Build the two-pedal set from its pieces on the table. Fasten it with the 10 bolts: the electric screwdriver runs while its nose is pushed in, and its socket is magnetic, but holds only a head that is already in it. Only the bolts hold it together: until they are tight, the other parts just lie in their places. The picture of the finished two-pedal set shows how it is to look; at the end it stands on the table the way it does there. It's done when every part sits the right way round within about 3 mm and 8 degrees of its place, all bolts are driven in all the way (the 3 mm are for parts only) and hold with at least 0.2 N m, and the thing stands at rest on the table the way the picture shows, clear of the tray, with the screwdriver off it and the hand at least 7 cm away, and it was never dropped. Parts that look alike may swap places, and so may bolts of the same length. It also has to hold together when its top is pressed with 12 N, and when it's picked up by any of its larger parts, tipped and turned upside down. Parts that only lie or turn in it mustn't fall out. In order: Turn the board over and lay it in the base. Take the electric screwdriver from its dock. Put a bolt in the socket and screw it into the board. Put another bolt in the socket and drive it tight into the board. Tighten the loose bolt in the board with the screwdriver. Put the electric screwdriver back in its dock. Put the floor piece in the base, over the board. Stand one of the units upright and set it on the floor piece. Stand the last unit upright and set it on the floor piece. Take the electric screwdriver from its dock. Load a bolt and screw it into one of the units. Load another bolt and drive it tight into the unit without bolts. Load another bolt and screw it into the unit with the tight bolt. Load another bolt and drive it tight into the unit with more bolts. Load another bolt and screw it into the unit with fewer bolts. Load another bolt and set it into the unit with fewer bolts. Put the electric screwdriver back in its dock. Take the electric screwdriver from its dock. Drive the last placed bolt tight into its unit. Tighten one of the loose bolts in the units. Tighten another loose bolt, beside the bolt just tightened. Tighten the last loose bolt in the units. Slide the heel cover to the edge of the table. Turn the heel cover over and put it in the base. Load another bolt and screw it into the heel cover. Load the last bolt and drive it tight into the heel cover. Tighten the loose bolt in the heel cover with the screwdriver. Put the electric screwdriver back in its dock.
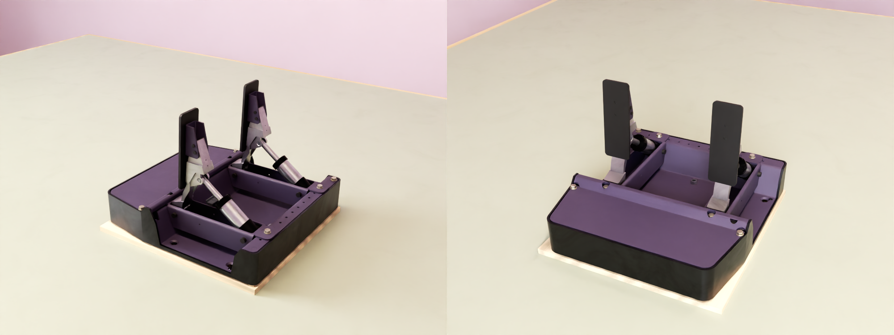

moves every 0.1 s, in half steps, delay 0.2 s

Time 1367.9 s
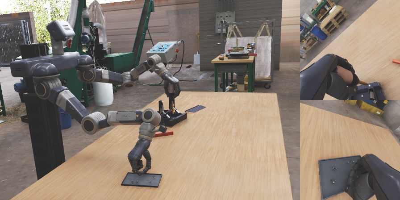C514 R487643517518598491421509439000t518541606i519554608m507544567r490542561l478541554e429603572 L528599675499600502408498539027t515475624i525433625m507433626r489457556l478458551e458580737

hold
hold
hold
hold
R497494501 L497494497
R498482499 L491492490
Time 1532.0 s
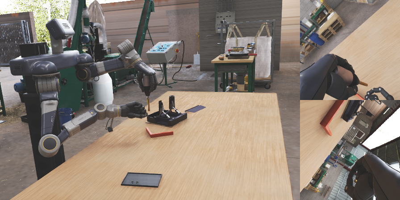C514 R491607604587511452548500588000t518540606i519553607m507544567r490541560l478541554e378622557 L494573605499600501408499539027t514476624i524434625m506434625r490457556l478458551e468543691

hold
hold
hold
hold
hold
Rt500501499
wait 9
L489500502500498500500
L478502501
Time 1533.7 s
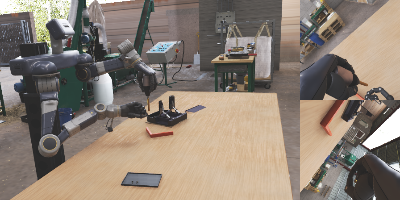C514 R491607604587511452548500588000t518540606i519553607m507544567r490541560l478541554e378622557 L494573605499600501408499539027t514476624i524434625m506434625r490457556l478458551e468543691

Rt499502500 L472504501500498500500
L474502502500496500500
L482500502
Ri501498498
Rt500501499
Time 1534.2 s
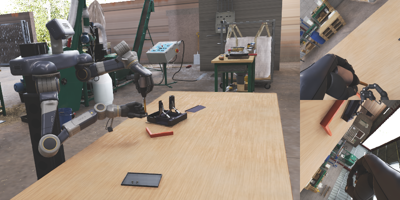C514 R491607604587511452548500588000t517541606i519553608m507544567r490541560l478541554e378622557 L488575605499600501407499537027t514476624i524434625m506434625r490457556l478458551e468543691

hold
hold
hold
hold
hold
hold
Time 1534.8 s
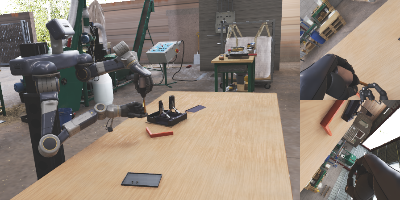C514 R491607604587511452548500588000t517541606i520553607m507544568r490541560l478541554e378622557 L488575605499600501407499537027t514476624i524434625m506434625r490457556l478458551e468543691

hold
hold
Rt501501500
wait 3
Rt500502499i500498499
Ri500499501
hold
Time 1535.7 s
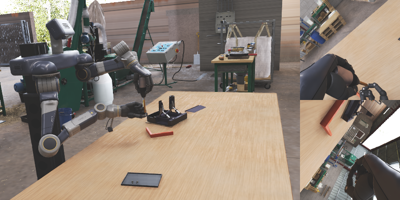C514 R491607604587511452548500588000t518541606i520552606m507544568r490541560l478541554e378622557 L488575605499600501407499537027t514476624i524434625m506434625r490457556l478458551e468543691

Ri500499500
Rt500502499
hold
hold
hold
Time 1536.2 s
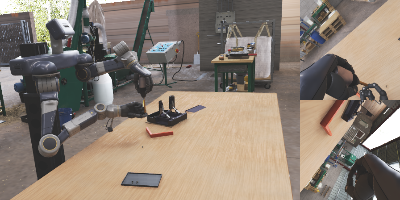C514 R491607604587511452548500588000t518541606i520552607m507544568r490541560l478541554e378622557 L488575605499600501407499537027t514476624i524434625m506434625r490457556l478458551e468543691

hold
hold
L499500502
L497496501
hold
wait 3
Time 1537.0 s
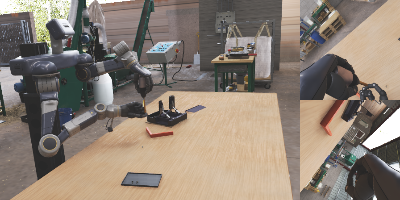C514 R491607604587511452548500588000t518541606i520552607m507544568r490541560l478541554e378622557 L488575605499600501407499537027t514476624i524434625m506434625r490457556l478458551e468543690

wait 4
L499500502
L499504502
L499504502500502500500
L501502503
hold
L499500502
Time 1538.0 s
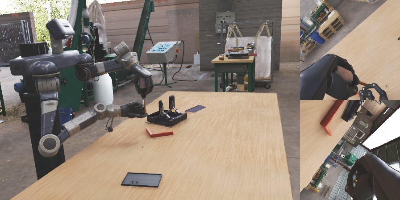C514 R491607604587511452548500588000t518541606i520552607m507544568r490541560l478541554e378622557 L488576605499600501407499538027t514476624i524434625m506434625r490457556l478458551e468544691

Lt501480495
L499500502
L499500502
L497500503
L497498503500494500500
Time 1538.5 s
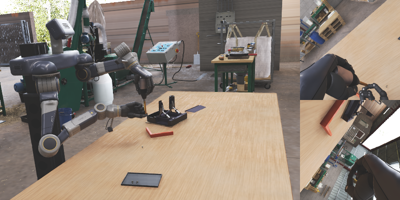C514 R491607604587511452548500588000t518541606i520552607m507544568r490541560l478541554e378622557 L489577605499600501407499538027t514476624i524434625m506434625r490457556l478458551e468545691

L497496503501486498500
L497496503501482498500
L497496503500484500500
L497498503500502500500
L496498501500524500500
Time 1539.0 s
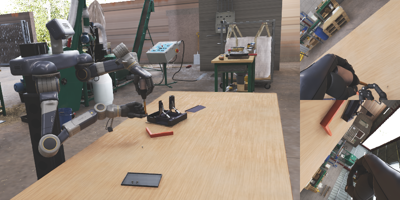C514 R491607604587511452548500588000t518541606i520552607m507544568r490541560l478541554e378622557 L489577605499600502404499528027t514476624i524434625m506434625r490457556l478458551e468544689

L496498501500534500500e505508527
L496496501498536499500t502480494
L495496502498532499500
L497498503500524500500
L499498504500502500500
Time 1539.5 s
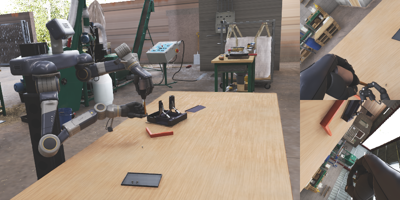C514 R491607604587511452548500588000t518541606i520552607m507544568r490541560l478541554e378622557 L488577605500600501415499552027t514476624i524434625m506434625r490457556l478458551e469546694

L499498504499480502500t502480495
L499498502500468500500
L500498500500464500500e494482475
L498496499500462500500
L500496500500464500500
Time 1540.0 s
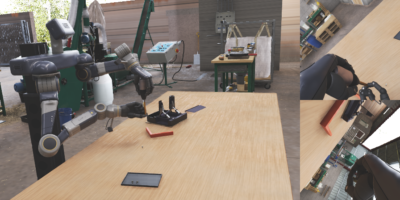C514 R491607604587511452548500588000t518541606i520552607m507544568r490541560l478541554e378622557 L488578605499600501409499541027t514476624i524434625m506434625r490457556l478458551e469546693

L498498499500472500500
L498500499501484498500
L497498501501506498500
L496496501500526500500
L495498502499536502500
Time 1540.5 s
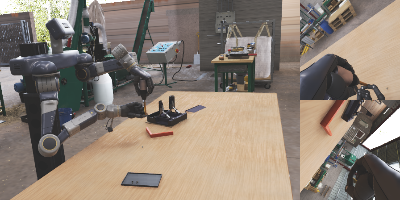C514 R491607604587511452548500588000t518541606i520552607m507544568r490541560l478541554e378622557 L489578604500600501402499521027t514476624i524434625m506434625r490457556l478458551e468543687

L497498503500540500500e507510534
L497498503500534500500
L497498503500522500500
L499498504498500499500
L499498502497482501500
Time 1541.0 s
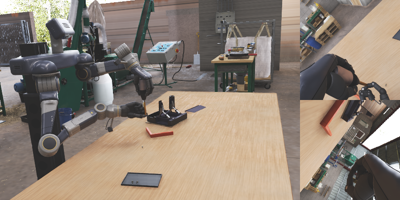C514 R491607604587511452548500588000t518541606i520552607m507544568r490541560l478541554e378622557 L488578605500600502413499549027t514476624i524434625m506434625r490457556l478458551e469546693

L497498501500478500500
L497498501500480500500
L497496501500488500500
L497492501
L497488501
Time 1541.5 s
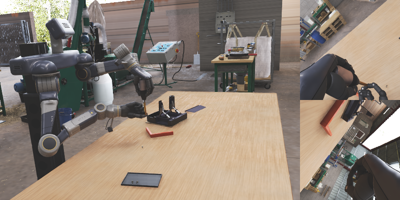C514 R491607604587511452548500588000t518541606i520552607m507544568r490541560l478541554e378622557 L488578605500600501406499535027t514476624i524434625m506434625r490457556l478458551e469545690

L497484501t503480494
L499484502
L501484503m500508497
L508484503e496488499
L515482501
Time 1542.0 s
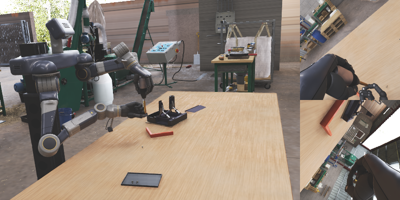C514 R491607604587511452548500588000t518541606i520552607m507544568r490541560l478541554e378622557 L489575605500600501406499535027t515476624i524434625m506434625r490457556l478458551e468544690

L519484500
L519486500t502480495
hold
L501494503
hold
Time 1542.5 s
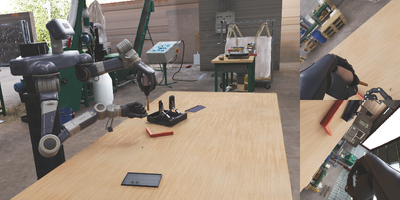C514 R491607604587511452548500588000t518541606i520552607m507544568r490541560l478541554e378622557 L493572604499600501406499535027t515476624i524434625m506434625r490457556l478458551e468542689

hold
hold
hold
hold
hold
hold
hold
hold
hold
Lt501480494
hold
hold
hold
hold
hold
hold
hold
Lt502480495
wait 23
Lm499508497
hold
hold
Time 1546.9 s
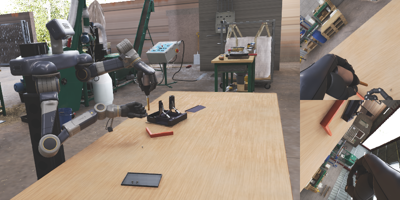C514 R491607604587511452548500588000t518541606i520552607m507544568r490541560l478541554e378622557 L493572604500600501406499535027t514476624i524434625m506434625r490457556l478458551e468542689

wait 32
Lt501480494
hold
hold
hold
hold
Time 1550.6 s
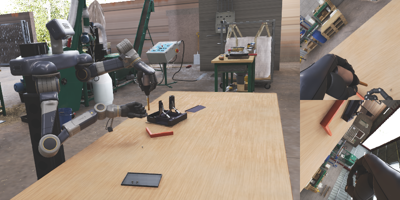C514 R491607604587511452548500588000t518541606i520552607m507544568r490541560l478541554e378622557 L493572604500600501406499535027t514476624i524434625m506434625r490457556l478458551e468542689

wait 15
Lt502480495
hold
hold
hold
hold
hold
hold
hold
hold
hold
hold
hold
hold
hold
hold
Rr500500501
Rt500505497i500496498 L499488504m501508498
Rt501509495i501493496m500500499r500500499l500500499 L499478504
Rt502510494i502491495m500501498r500501497l500500498 L499462504
Rm500500497l500501498 L499450504
Rm500500497r500501497l500501498 L504454514
Rm500500497l500501498 L509466530m499508497e499484521
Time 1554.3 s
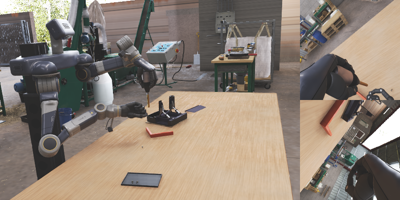C514 R491607604587511452548500588000t518542606i519552607m507544566r490542558l478541553e378622557 L494565605499600501406499535027t514476624i524434625m507434626r490457556l478458551e467539689

R498488499496494505500t501509495i501492496m500501498r499501498 L516482552
R497474497492488512500t502510494i502491495 L524498572500502500500
R495458496485480520500t501508495i501494496m500500501r500500501l500500501e559408410 L529506582e506514576
R493448495482474528500t500501498i498499498m500499505r500498504l500500503e563386410 L530504584
R491446497479472529500t500495500i498504500m500499509r500498508l501498507e555372422 L528502584500502500500
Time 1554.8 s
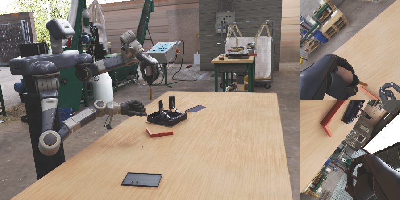C514 R491604603589514457542506590000t517542606i521551607m507545563r490543556l478542551e382616550 L498562617500600501406499535027t514476624i524434625m506434626r490457556l478458551e467538698

R490452499479470531500t500492501i497508501m500501507r500499504l501497507e544356433 L528504584
R491462497478468533500t500494501m500500506r500500502l501498505 L528506584499502502500t503480494
R491474495478468533500i499505501m500500504r500500502 L529506582
R493482491477468535500e515362482 L529506580500502500500e485520561
R494490492477466536500l500500501 L531504583
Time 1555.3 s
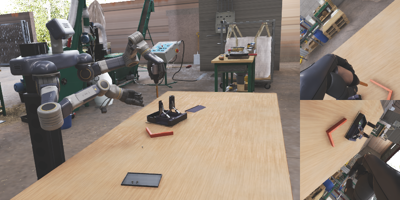C514 R489592602592535480506536593001t517535606i519558608m507544573r490541563l479539559e396570528 L507564642499600501407499537027t514476624i524434625m506434626r490457556l478458551e466544722

R494498492476462540500r500500502 L533504588500502500500
R494506494475460542500 L533504588t502480495e479520556
R493512495474460540500 L532506585500502500500
R493518495474462540500r500499501 L523502563
R493524495474462540500 L511500536
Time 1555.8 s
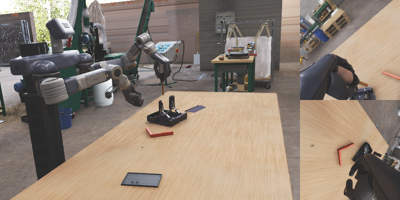C514 R487593601580560497464551579001t517535606i519559608m507544574r490541565l478539560e402554530 L516566663499600501408499538027t515476624i524434625m506434626r490457556l478458551e461549735

R494528494474464538500 L502496511
R494534494474464538500 L497496501t501480494
R494540494472464537500
R496546494472462537500
R498554495472464537500
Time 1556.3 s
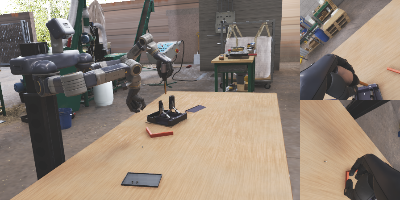C514 R485602599550586503421545542001t517535606i519559608m507544574r490540566l478539560e423550544 L518567670499600501408499539027t514476624i524434625m506434626r490457556l478458551e459551740

R498562495475466536500e561516576
R497570497476468532500 Le500496500
R497574497478472528500
R496582499478472528500
R496592501479472529500
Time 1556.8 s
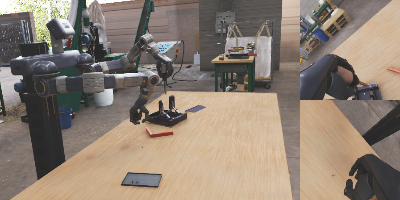C514 R483620598521598493402521505001t517535606i519559608m507544574r490540566l478539560e438554563 L518566670499600501408499539027t514476624i524434625m506434626r490457556l478458551e458550740

R496580501481476523500
R494560498486480516500
R494532498492488510500
R494510498
hold
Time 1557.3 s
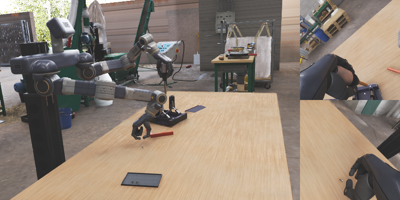C514 R482639598503598481401500483001t517535606i519559608m507544574r490540566l478539560e444567581 L518567670499600501408499539027t514476624i524434625m506434626r490457556l478458551e458551740

hold
hold
hold
hold
Lt502480495
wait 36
Lm500509497
hold
hold
hold
hold
hold
hold
hold
hold
hold
hold
hold
hold
hold
hold
hold
hold
hold
hold
hold
hold
hold
Lt503480494
hold
hold
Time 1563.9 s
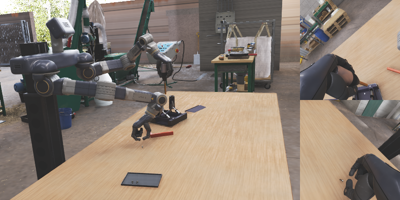C514 R482639597503598481401500483001t517535606i519559608m507544574r490540566l478539560e444567581 L518567670499600501408499539027t514476624i524434625m506434626r490457556l478458551e458551740

hold
R496502499 Lt502480495
R498506495
R499512491500498500500
R499518485500496500500
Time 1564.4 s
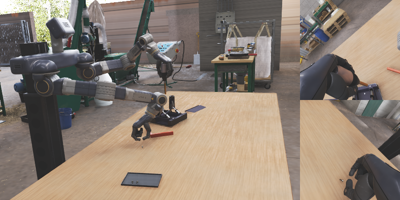C514 R482639597503598481401500483001t517535606i519559608m507544574r490540566l478539560e444567581 L518567670499600501408499539027t515476624i524434625m506434626r490457556l478458551e458551740

R500522483501496498500 Lt501480494
R499522485501496498500
R498520489
R496518494
R497514497
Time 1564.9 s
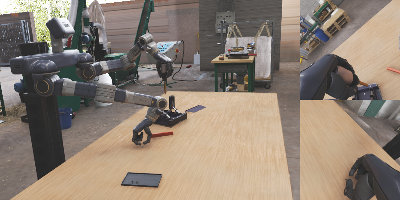C514 R483644594504598481402501481001t517535606i519559608m507544574r490540566l478539560e443570581 L518567670499600501408499539027t514476624i524434625m506434626r490457556l478458551e458551740

R496510499
R496506499
hold
hold
hold
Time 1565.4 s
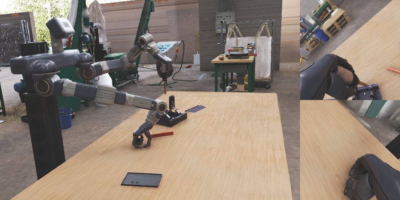C514 R483648593504598481402501480001t517535606i518559608m507544574r490540566l478539560e443572582 L518567670499600501408499539027t514476624i524434625m506434626r490457556l478458551e458551740

Ri499500500
Lm500509496
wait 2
Rt500503500i500497500
Rt500501499i500498499m500500499r500500499
Rt501504498i501496498m500500497r500500497l501500497
Rt501503498i501496498
Rm500500497r500500497
Rt500502500m500500497r500500497l501500497
Ri500499500m500500497r500500497
Rt500502500i500499500m500500497r500500497
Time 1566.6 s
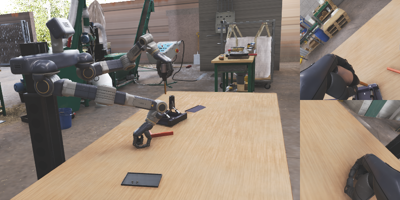C514 R483648593504598481402501480000t518539604i519554606m507544571r490540563l479539557e443572582 L518567670499600501408499539027t514476624i524434625m506434625r490457556l478458551e458551740

Ri500498500m500500497r500501497l500500498
Rt500502499m500500497l500500498
Rt500503499i500497499m500500497r500501497l500501498
Rm500500497l500501498
Rr500501498
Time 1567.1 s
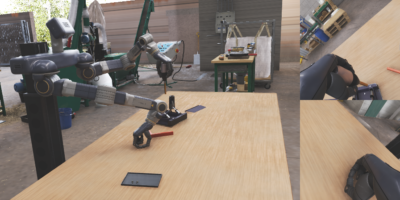C514 R483648593504598481402501480000t518540605i519553607m507544566r490540559l479539553e443572582 L518567670499600501408499539027t514476624i524434625m506434625r490457556l478458551e458551740

Rm500501498l500501499
Rr500501499
Ri501497499r499501499l500501499
hold
Rt500503499r500502499
Ri500496498
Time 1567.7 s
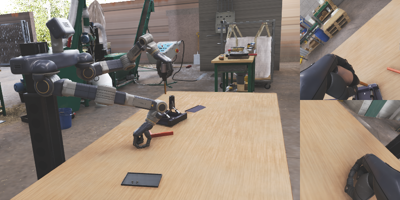C514 R483648593504598481402501480000t518540605i519553607m507545563r490542556l478541551e443572582 L518567670499600501408499539027t514476624i524434625m506434625r490457556l478458551e458551740

Ri500497498r500501500
R498496499t500502499m500500501r500500501l500500501
R498494499i500498499m500499502r500499502
R498492499l501500502
R498490499m500499502r500499502l501499502
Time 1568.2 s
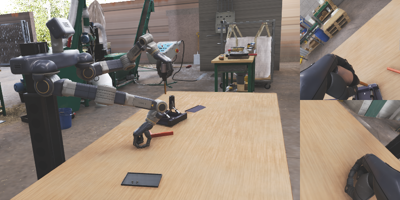C514 R483648593504598481402501480000t518540605i519553607m507545563r490543556l478541551e443572582 L518567670499600501408499539027t514476624i524434625m506434625r490457556l478458551e458551740

R496488499t500501500m500500502
R496486499r500499502
R496482499m500500502l500500501
R496486501
hold
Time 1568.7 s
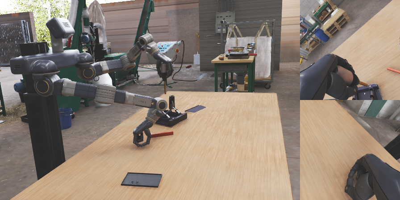C514 R483645593504598481402501480000t518540606i519553607m507544566r490541559l479540553e443570581 L518567670499600501408499539027t514476624i524434625m506434625r490457556l478458551e458551740

R496498499
hold
hold
Rl501500501
Rr500500501
hold
hold
hold
Rm499500501
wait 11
R498490499 L494498492
R497478501 L491498482
R496466501505506493500e498476480 L486498472
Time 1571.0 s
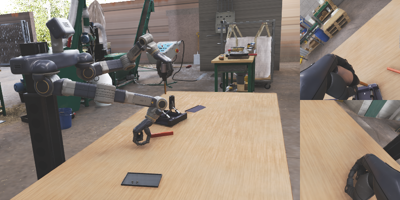C514 R483644593504598481402501480000t518540606i519553607m506544568r490541561l479541555e443570580 L518567670499600501408499539027t514476624i524434625m506434625r490457556l478458551e459551740

R496458501512514485500 L483498463
R496454501517524476500 L481500457
R493458502521530471500 L481502457
R493460502526534469500e458476414 L483500458
R494462504526534467500 L481500457
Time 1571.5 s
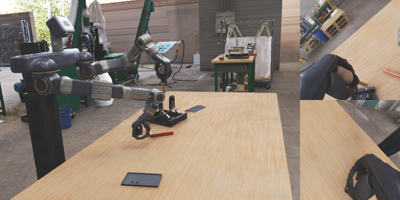C514 R483634594516598489401515494000t518540606i519553607m506544568r490541561l479541555e438562565 L515568661499600501408499539027t514476624i524434625m506434625r490457556l478458551e461549735

R495464507527536465500 L479500457
R495468507528538463500 L480500455
R494470504528538463500e432508428 L480500455
R494472506530538462500 L480502455e509494469
R495474507530538462500 L479502457
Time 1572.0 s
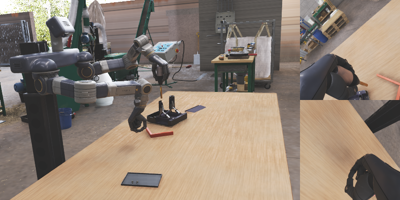C514 R483625596542591501413540529000t518540606i519553607m506544568r490541561l479541555e426560547 L511569651499600501408499539027t514476624i524434625m506434625r490457556l478458551e464549729

R497478508528538463500 L480498459
R497482509525536464500 L480502459
R497482509525536464500 L484502461
R499484510528536463500 L482502460
R498484512528536463500 L480500461e507490468
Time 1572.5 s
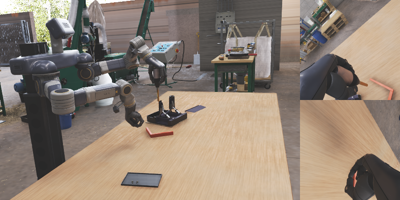C514 R484618598572570501448552567000t518540606i519553607m506544568r490541561l479541555e407566532 L506570639499600501408499539027t514476624i524434625m506434625r490457556l478458551e467547720

R498486512528538463500 L480500459
R497486514528538461500 L480500459
R499490516528536463500 L480504459
R499490515525536464500 L481502457
R500494513523536464500 L481502457
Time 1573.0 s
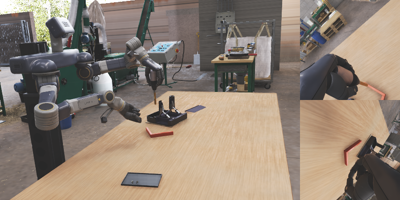C514 R485614601589543487493542591000t518540606i519553607m506544568r490541561l479541555e390582529 L502571627499600501408499539027t514476624i524434625m506434625r490457556l478458551e469546711

R500496513523534465500 L482500460e500492464
R502500511522534467500e435626632 L483500464
R502504511522534467500e435600645 L483500464
R508494513518528472500 L483500464
R518480510510516482500 L481500462
